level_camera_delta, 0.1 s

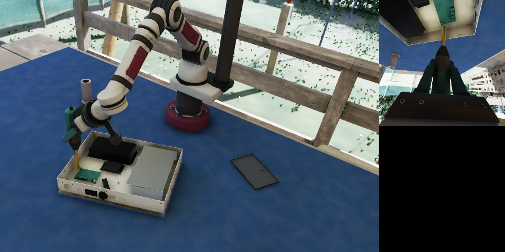R -277 618 769, -57 75 35, -52 0 -85, 34. Camera 768, 6 58 81, 100 -9 0

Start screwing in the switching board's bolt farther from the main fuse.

R500505499500500500466
